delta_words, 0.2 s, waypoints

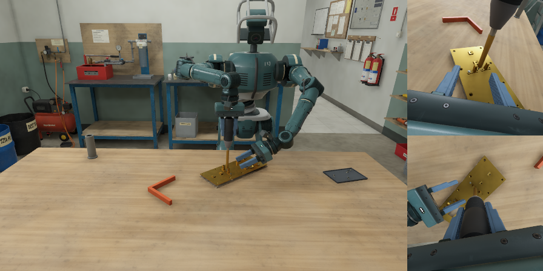R 102 386 1017, 0 100 -1, -100 0 -6, 37. L 158 517 1013, -89 44 -12, -14 0 99, 56. Base. Camera 1347, 0 37 93, 100 0 0

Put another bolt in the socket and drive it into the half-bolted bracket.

R down 1 near 1 close 10 L right 0 B500500500
